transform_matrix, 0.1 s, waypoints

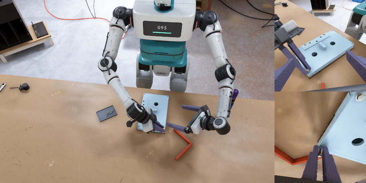R 539 48 49, -14 53 -84, -97 -25 0, 11. L 506 122 155, -43 -73 -53, -86 51 0, 128. Base. Camera 1151 72 1210, -59 -14 -80, -16 99 -5
right matrix: 0.210 -0.968 -0.139 0.539 -0.811 -0.252 0.528 0.048 -0.546 0.002 -0.838 0.049; gripper: 0.011
left matrix: -0.272 -0.862 -0.429 0.506 -0.454 0.507 -0.733 0.122 0.849 -0.005 -0.529 0.155; gripper: 0.128
base: 0.000 0.000 0.000

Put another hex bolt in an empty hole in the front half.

right matrix: 0.214 -0.968 -0.134 0.538 -0.812 -0.252 0.526 0.049 -0.543 -0.004 -0.840 0.049; gripper: 0.019
left matrix: -0.265 -0.863 -0.430 0.507 -0.450 0.505 -0.736 0.123 0.853 -0.002 -0.523 0.154
